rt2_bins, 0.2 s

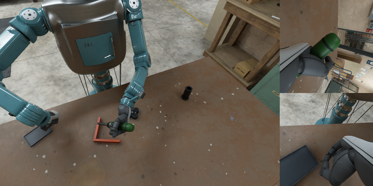R 428 -354 47, 10 -41 -91, -66 66 -37, 0, tips 18 40 105, 20 52 108, 7 45 63. L 653 -104 228, 33 -85 41, -63 13 77, 0, tips 35 -64 102, 20 -38 67, 5 -38 66. Base. Camera 893 -102 744, -54 28 -79, 43 90 3

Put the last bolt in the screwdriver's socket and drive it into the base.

0 131 135 129 134 122 100 254 128 128 128 128 128 128 128 128 128 128 128 127 128 127 128 255 128 128 128 128 128 128 128 128 128 128 128 128
